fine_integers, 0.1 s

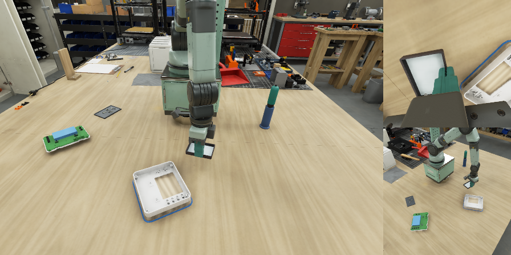R 377 41 80, 0 1 -100, 97 -24 0, 2. Camera 887 24 534, -82 -2 -57, -4 100 2
37706,4120,8003,-24691,-19348,-39,161

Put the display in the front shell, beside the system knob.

40757,540,8009,-26879,-16156,40,0
